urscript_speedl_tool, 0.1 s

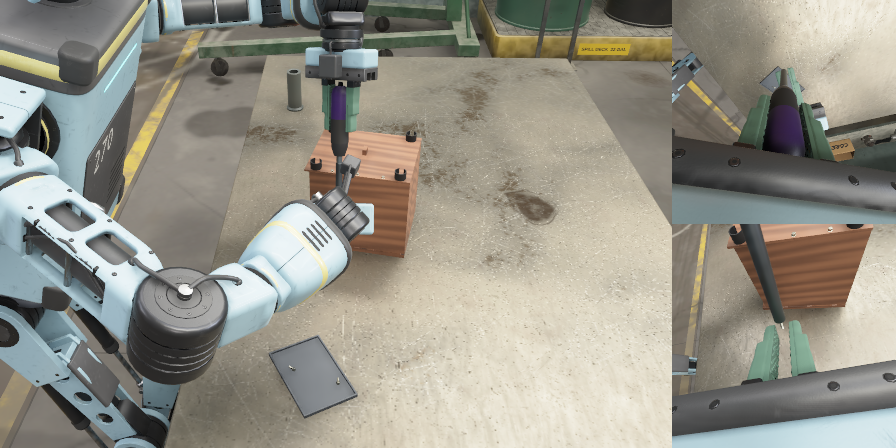R 5 687 925, 2 59 80, 100 0 -2, 13. L 8 538 991, -1 94 -33, 86 -16 -49, 30. Base. Camera 881, 0 60 80, 100 0 0

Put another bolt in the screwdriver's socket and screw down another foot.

speedl(in_tool([-0.090, -0.010, -0.011, -0.01, -0.07, 0.11]), a=5) # right
rq_move(226) # right
speedl(in_tool([0.030, -0.018, -0.082, 0.00, 0.00, 0.00]), a=5) # left
rq_move(254) # left
set_base([0.000, 0.000, 0.00])
